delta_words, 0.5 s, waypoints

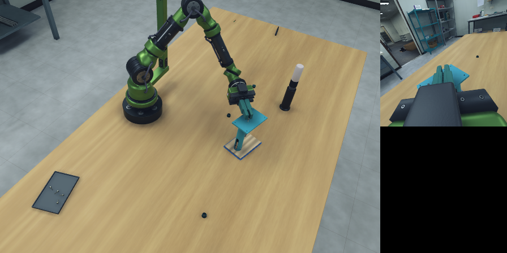R 249 795 798, 20 12 -97, -98 5 -19, 6. Camera 1724, 3 74 68, 100 -4 0

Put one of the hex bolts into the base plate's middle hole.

R down 7 near 1 tipaway 0 close 6
